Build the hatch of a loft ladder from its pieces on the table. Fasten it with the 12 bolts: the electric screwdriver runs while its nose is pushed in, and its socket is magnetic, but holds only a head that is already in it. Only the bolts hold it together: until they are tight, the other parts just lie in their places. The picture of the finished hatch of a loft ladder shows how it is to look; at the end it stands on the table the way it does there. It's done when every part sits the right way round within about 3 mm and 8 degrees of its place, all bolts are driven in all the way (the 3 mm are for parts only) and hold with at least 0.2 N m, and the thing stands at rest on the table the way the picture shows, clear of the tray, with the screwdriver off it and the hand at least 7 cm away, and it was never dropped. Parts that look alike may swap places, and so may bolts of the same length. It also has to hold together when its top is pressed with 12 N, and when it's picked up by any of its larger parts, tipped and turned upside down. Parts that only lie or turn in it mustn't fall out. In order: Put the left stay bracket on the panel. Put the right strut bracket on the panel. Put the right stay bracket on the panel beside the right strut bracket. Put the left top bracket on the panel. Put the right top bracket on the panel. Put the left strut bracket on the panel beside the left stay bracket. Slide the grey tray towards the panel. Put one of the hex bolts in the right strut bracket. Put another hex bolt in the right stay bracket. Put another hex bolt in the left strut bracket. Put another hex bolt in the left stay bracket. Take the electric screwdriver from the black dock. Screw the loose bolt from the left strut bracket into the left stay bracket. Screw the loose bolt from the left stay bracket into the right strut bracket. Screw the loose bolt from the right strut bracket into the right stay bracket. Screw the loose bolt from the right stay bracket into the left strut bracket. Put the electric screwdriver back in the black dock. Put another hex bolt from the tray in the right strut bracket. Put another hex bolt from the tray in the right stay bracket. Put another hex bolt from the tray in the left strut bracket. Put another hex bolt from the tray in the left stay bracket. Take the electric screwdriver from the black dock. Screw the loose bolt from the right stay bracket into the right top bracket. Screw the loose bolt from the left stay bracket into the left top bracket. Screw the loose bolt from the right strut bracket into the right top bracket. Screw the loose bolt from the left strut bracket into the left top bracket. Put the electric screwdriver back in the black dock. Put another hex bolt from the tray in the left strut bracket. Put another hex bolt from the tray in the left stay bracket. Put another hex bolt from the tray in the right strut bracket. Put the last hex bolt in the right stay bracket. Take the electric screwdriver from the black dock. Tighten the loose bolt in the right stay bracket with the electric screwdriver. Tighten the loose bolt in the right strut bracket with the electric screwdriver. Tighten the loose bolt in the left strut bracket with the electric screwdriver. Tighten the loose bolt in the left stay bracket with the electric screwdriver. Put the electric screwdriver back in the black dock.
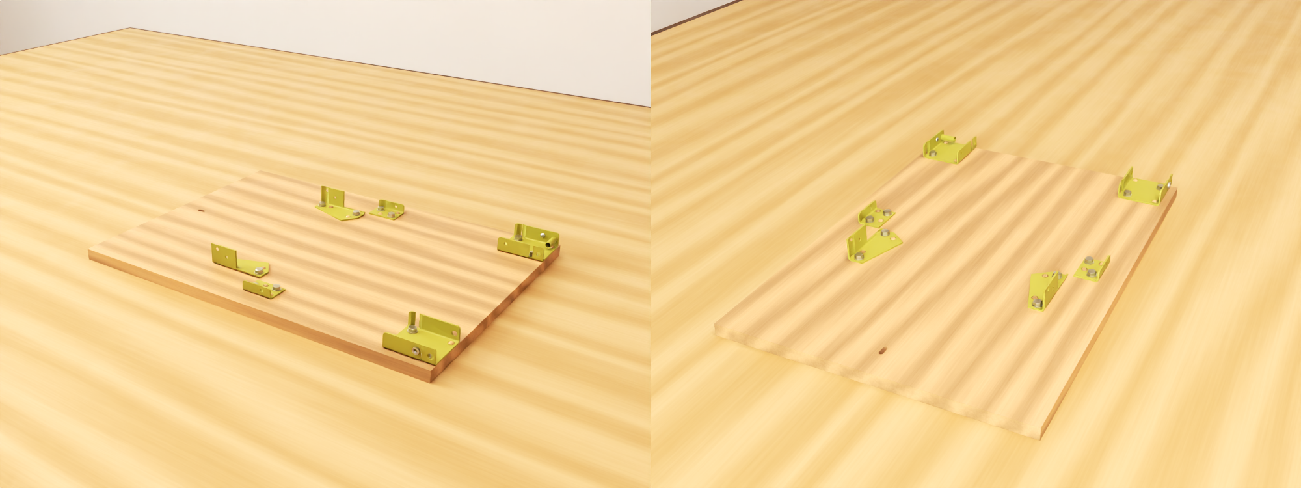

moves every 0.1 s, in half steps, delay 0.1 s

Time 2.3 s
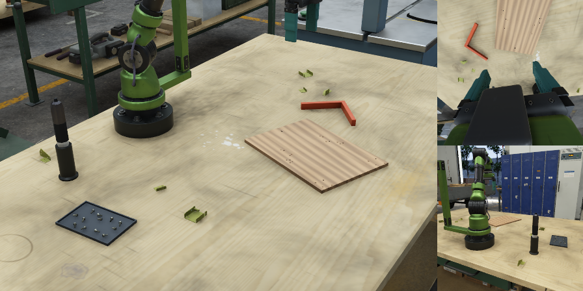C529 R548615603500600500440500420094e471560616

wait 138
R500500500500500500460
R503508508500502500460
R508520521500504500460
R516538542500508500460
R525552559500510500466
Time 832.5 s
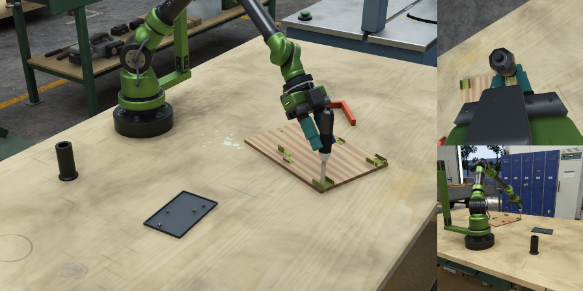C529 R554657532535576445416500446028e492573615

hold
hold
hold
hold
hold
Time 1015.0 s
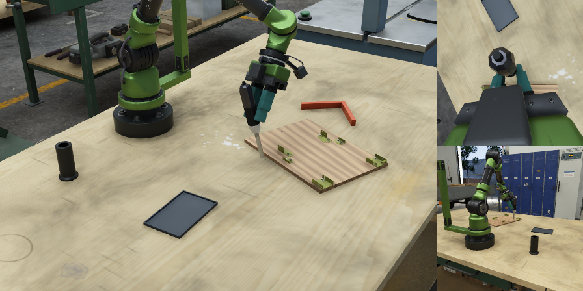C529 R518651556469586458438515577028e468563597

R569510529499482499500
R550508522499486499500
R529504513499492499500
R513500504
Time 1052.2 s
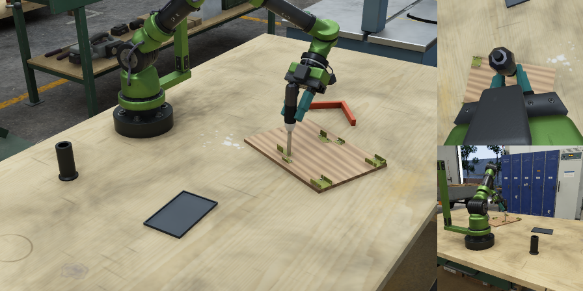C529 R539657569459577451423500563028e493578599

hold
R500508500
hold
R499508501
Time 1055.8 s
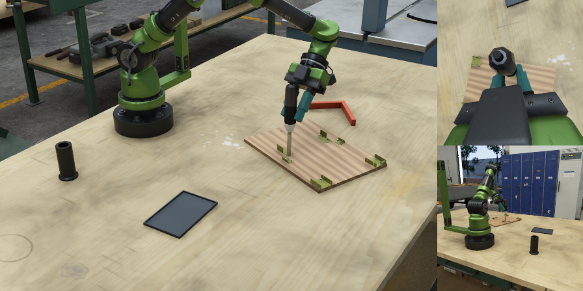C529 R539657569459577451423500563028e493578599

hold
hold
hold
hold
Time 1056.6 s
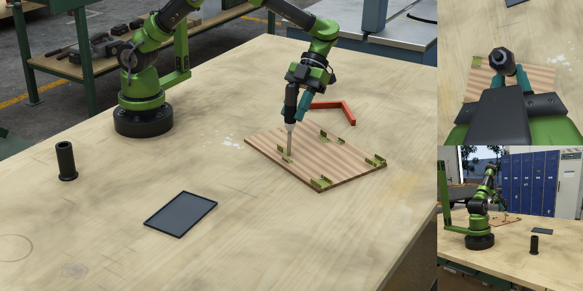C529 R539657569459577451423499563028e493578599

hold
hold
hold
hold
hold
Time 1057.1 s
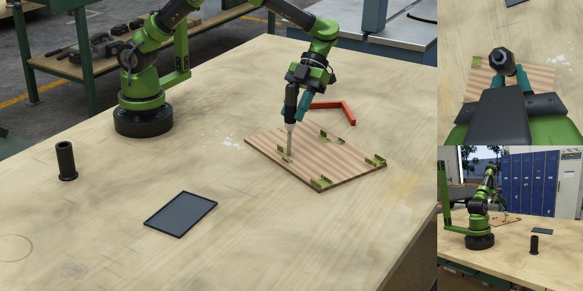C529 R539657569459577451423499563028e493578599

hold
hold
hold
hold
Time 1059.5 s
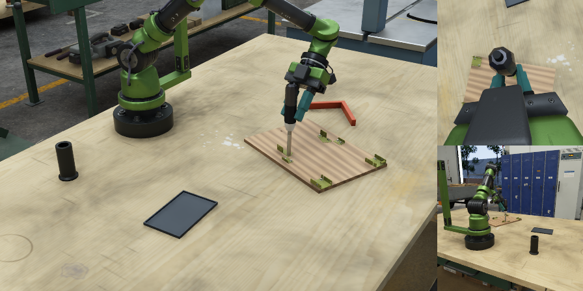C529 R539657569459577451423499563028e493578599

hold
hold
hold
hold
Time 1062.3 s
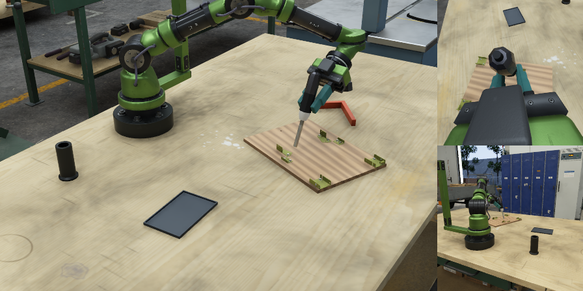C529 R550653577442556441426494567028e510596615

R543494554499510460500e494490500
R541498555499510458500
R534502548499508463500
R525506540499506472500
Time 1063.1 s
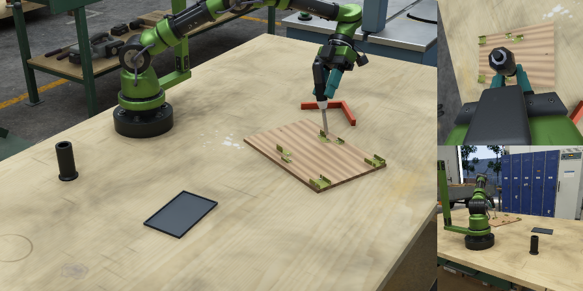C529 R562654593464575445437524574028e508592616

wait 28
R500500500
R501504499
R501508499
R501508496
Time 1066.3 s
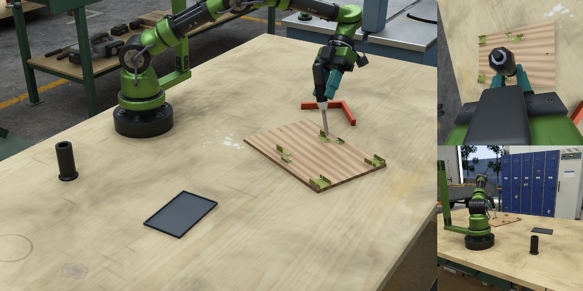C529 R562654593464575444437524574028e508592616

R501506496
R501504499
R500504500
R500502500
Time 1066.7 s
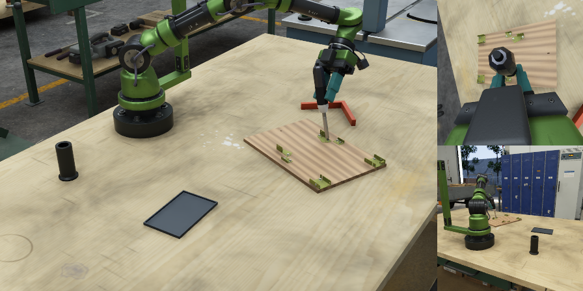C529 R563656592464575444437524574028e508593615

R501502499
R501502501
hold
R500500503
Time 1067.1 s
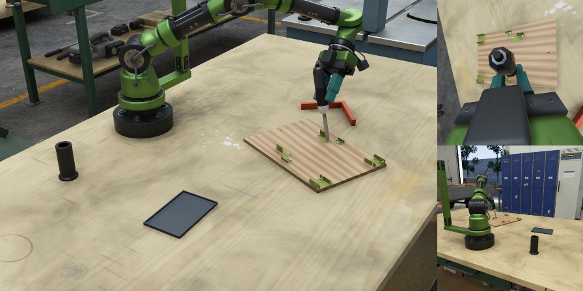C529 R563657593464575444437524574028e509594615

R500502503
R497502503
hold
hold
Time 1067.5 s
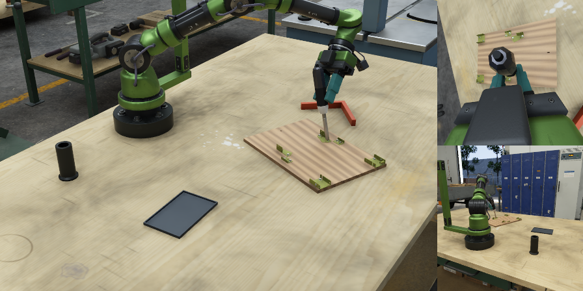C529 R562657593464575444437525573028e509594616

hold
hold
hold
hold
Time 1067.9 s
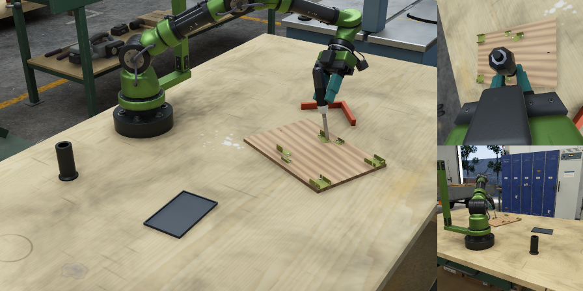C529 R562657593464575444437525573028e509593615

hold
hold
hold
hold
hold
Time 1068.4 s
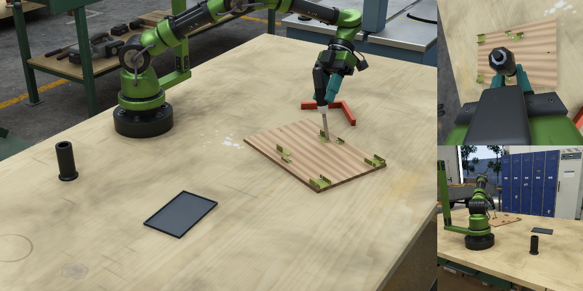C529 R562657593464575444437525573028e509593615

R499502504499502501500
R500504514487504502500
R498508526477504501500
R494512530474502495500
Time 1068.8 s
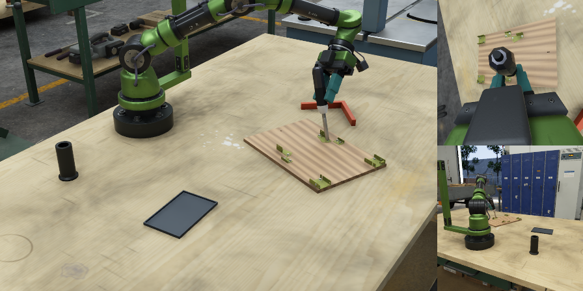C529 R563657594463572441438528573028e509595618

R490512526476502491500
R488514524478502488500
R488516522480502489500
R492512517486502492500
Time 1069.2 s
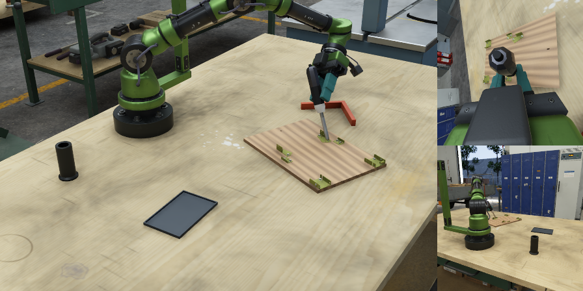C529 R561660600468560427441548565028e510595625

R495510511491502495500
hold
R500500497507502504500
R503496491514500508500
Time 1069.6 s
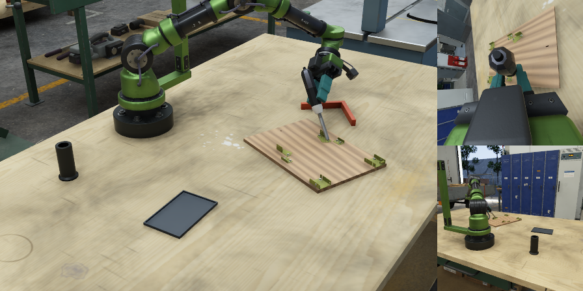C529 R560661602470553421445558560028e510596628

R504494487519500509500
R508490483524500512500
R509488478529500516500
R512488473532498519500
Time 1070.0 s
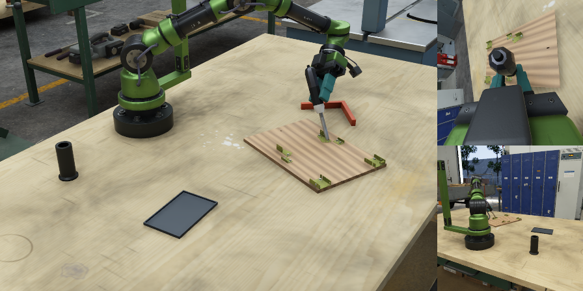C529 R561660599467561428442547566028e510596625

R513488471535498519500
R513490468535500519500
R513492468532500519500
R513494471530498517500
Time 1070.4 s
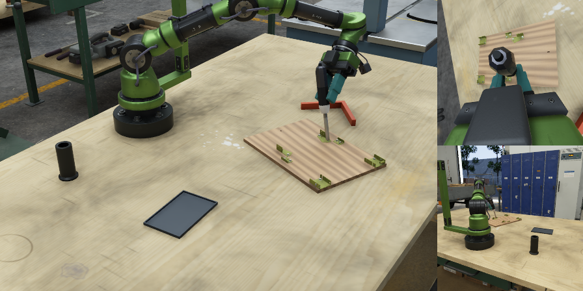C529 R564657593459571444437522574028e512600620

R510498471526500516500
R503500476519502512500e522588491
R503500491509498505500e514566494
R503500500
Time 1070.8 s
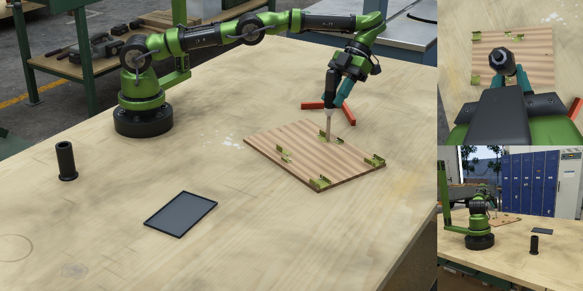C529 R567656588451577459436501577028e517616617

hold
R500500500501500501500
hold
R500500500501500501500
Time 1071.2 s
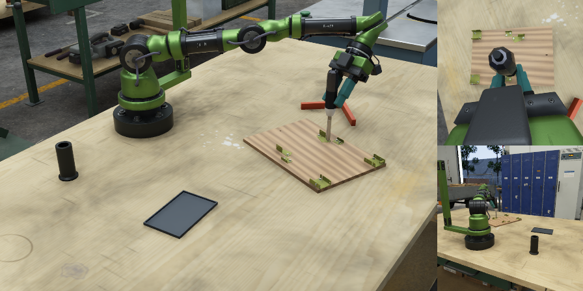C529 R567656587451577458435500576028e518621617

hold
R499500501
hold
hold
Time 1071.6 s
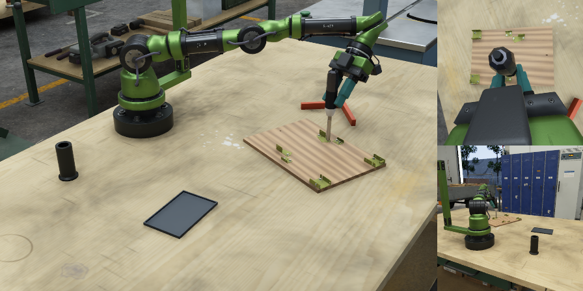C529 R567656587451577458435500576028e518621617

hold
hold
hold
hold
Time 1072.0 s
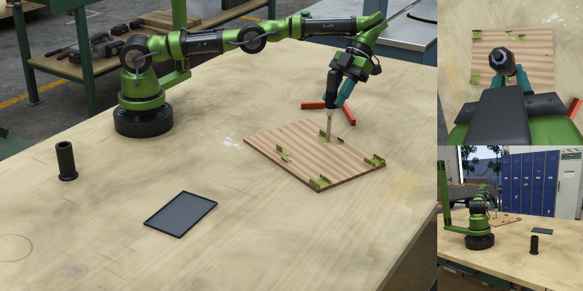C529 R567656587451577458435500576028e518621617

hold
hold
hold
hold
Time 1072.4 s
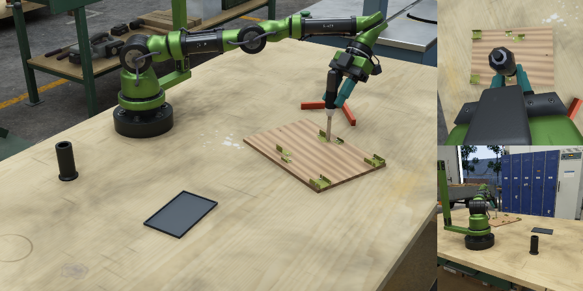C529 R567656587451577458435500576028e518621617

hold
hold
hold
hold
hold
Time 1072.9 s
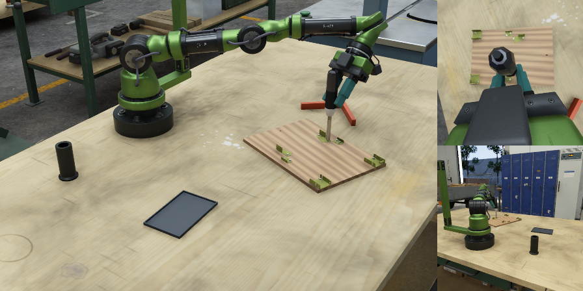C529 R567656587451577458435500576028e518621617

hold
hold
hold
hold
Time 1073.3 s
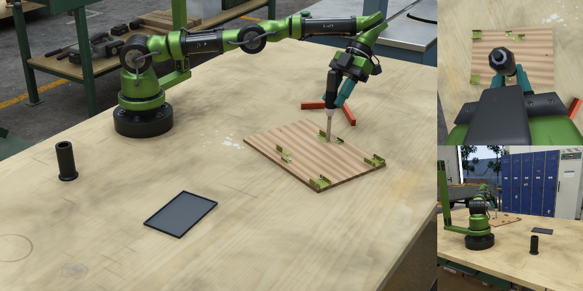C529 R567656587451577458435500576028e518621617

hold
hold
hold
hold
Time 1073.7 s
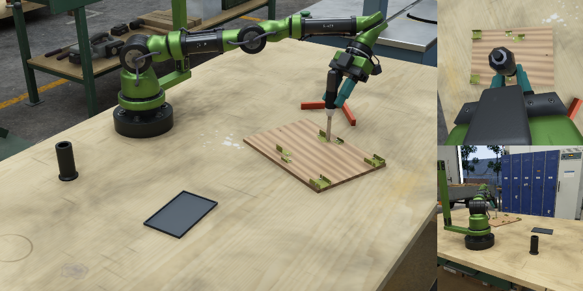C529 R567656587451577458435500576028e518621617

hold
hold
hold
hold
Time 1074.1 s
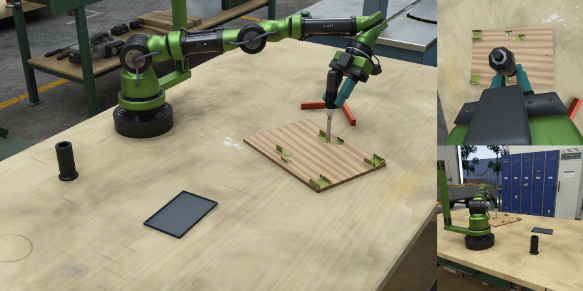C529 R567656587451577458435500576028e518621617

hold
R499502501
R499504501
R499506501
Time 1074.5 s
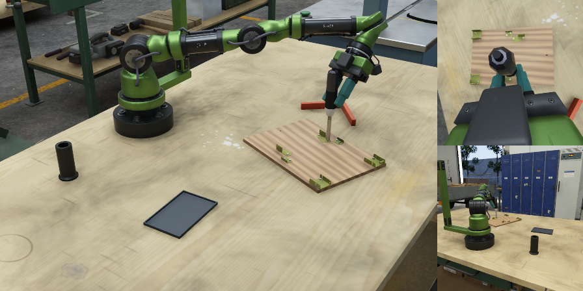C529 R567656587451577458435500576028e518621617

R500508500
Re500494500
R500508500e500492500
hold
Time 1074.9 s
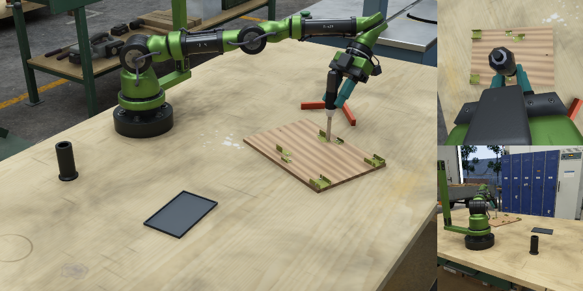C529 R567657587451577458435500576028e518621617

R500508500
hold
R499508501e500496500
hold
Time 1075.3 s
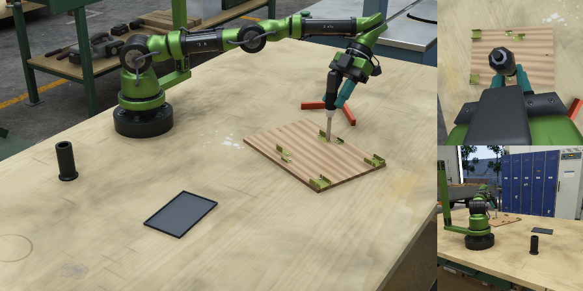C529 R567657587451577458435500576028e518620617

Re499492499
R497508500e499488499
hold
hold
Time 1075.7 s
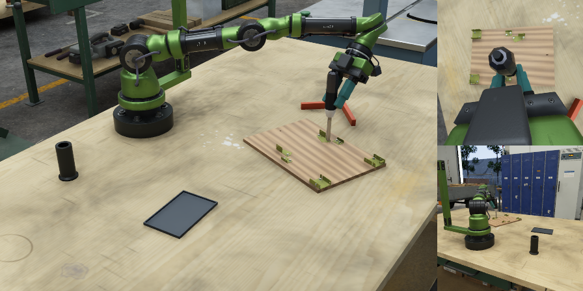C529 R567657587452577458435500576028e517618617

hold
hold
R500508500
hold
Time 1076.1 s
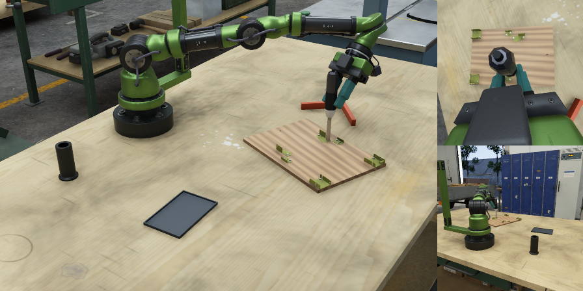C529 R567657587452577458435500576028e517618617

R499508501
R500508503
R499508501
Re499492499
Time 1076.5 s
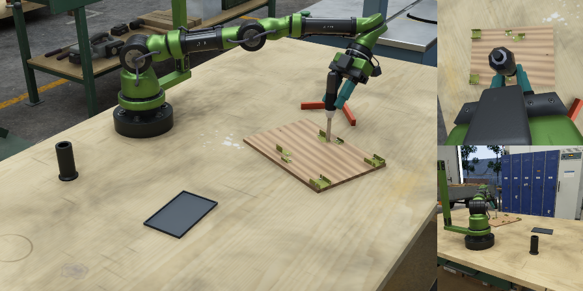C529 R567657588451577458435500576028e518619617

hold
R497508500e499490499
hold
R499508499
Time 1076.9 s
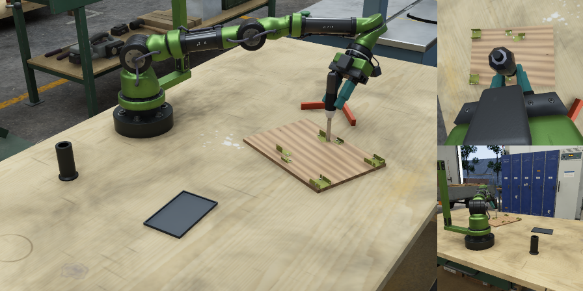C529 R567658588452577458435500576028e517618617

hold
hold
R499508501
hold
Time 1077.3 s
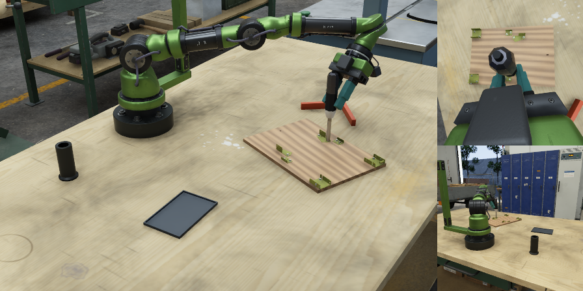C529 R567658587452577458434500575028e517618617

hold
hold
hold
hold
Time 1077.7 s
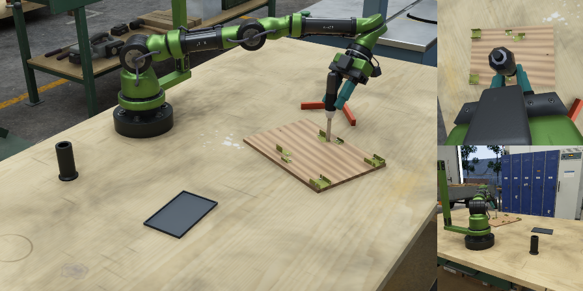C529 R567658587451577458435500576028e518619617

R499510501
hold
hold
hold
